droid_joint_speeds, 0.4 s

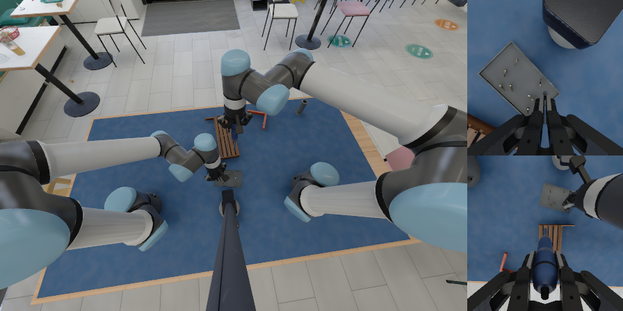R joints 40 -13 107 94 90 37, 280 -62 307, -1 0 -100, -5 100 0, 30. L joints 49 -2 137 131 79 85, 154 39 69, -18 -7 -98, -58 81 5, 2. Camera -99 -8 843, 43 -6 -90, -13 -99 0

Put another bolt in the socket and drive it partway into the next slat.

[0.13, 0.16, -0.10, 0.05, 0.00, 0.13, 1.00, -0.78, -0.16, 0.13, -0.61, -0.44, -1.04, 1.00]
